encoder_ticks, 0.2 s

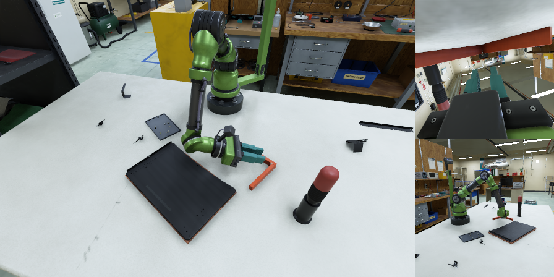R joints 43 49 -4 109 40 100 -11, 376 -105 61, 48 83 -28, -87 50 0, 23. Camera 678 -441 542, -65 33 -69, 47 88 -2
2541,2607,2005,3287,2498,3188,1929,23

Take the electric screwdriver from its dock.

2542,2607,2005,3287,2498,3188,1929,23
